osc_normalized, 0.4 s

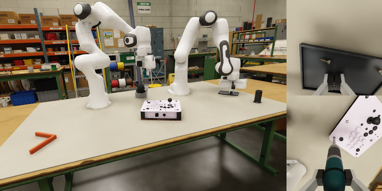R 296 -48 1013, 0 1 -100, 98 17 0, 34. L 280 710 776, 0 0 -100, -66 -75 0, 2. Camera 1278 -384 1172, -91 29 -29, 32 95 -5

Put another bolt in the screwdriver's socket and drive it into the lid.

[0.002, 0.002, -0.010, 0.000, 0.000, 0.000, 1.00, 0.000, 0.000, 0.000, 0.000, 0.000, 0.000, 1.00]
